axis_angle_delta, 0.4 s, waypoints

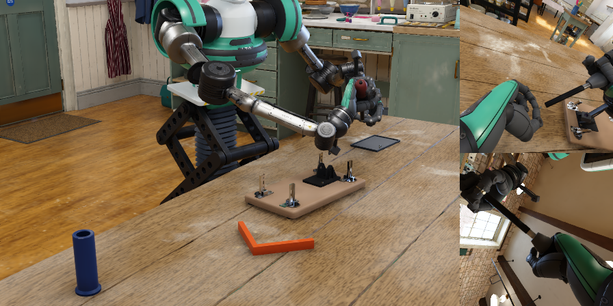R 631 50 246, 57 79 25, -73 35 58, 0, tips 35 63 103, 20 37 70, 5 35 70, -9 31 66, -21 29 64. L 519 103 120, 23 -79 -56, -88 -42 22, 0, tips 18 -41 106, 19 -54 107, 7 -44 66, -10 -41 59, -22 -40 54. Base. Camera 1612 -1289 594, -73 60 -31, 64 77 -1

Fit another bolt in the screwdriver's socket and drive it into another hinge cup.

right position: 0.0 0.0 0.0; rotation: -0.75 0.66 0.02 0.3; thumb: -0.1 0.2 -0.1; index: 0.2 0.8 -1.3; middle: 0.0 0.8 -1.3; ring: -0.2 1.0 -1.5; little: 0.0 1.1 -1.6
left position: 0.1 -0.2 0.2; rotation: 0.11 0.21 0.97 13.1; gripper: 0.0; thumb: 0.1 -0.3 -0.1; index: 0.0 0.4 -0.2; middle: 0.0 0.1 -0.1; ring: 0.0 -0.1 -0.1; little: 0.1 -0.1 -0.1
base: 0.0 0.0 0.0
